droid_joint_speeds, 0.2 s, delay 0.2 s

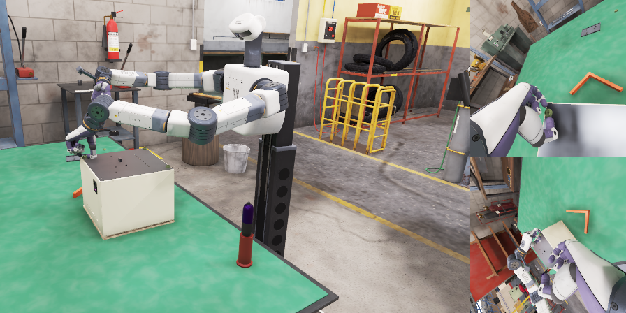R joints 80 51 -73 74 145 -64 83, 633 -162 377, -11 97 24, 40 26 -88, 13, tips 17 27 106, 17 67 108, 6 44 74, -10 40 66, -21 39 60. L joints 77 17 -64 51 79 -64 -22, 738 84 195, 0 1 -100, -66 75 0, 13, tips 18 -27 106, 17 -66 108, 6 -44 71, -10 -40 62, -22 -39 57. Torso joints 674. Base. Camera 836 1414 655, -43 -84 -32, -90 44 5

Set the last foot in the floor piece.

[0.00, 0.00, 0.00, 0.00, 0.00, 0.00, 0.00, 0.86, 0.000, 0.000, 0.000, 0.000, 0.000, 0.000, 0.000, 0.000, 0.000, 0.000, 0.000, 0.000, 0.000, 0.000, 0.000, 0.04, 0.00, 0.01, 0.01, 0.00, -0.04, 0.02, 0.86, 0.000, 0.000, 0.000, 0.000, 0.000, 0.000, 0.000, 0.000, 0.000, 0.000, 0.000, 0.000, 0.000, 0.000, 0.000, 0.000, 0.000, 0.000, 0.00]
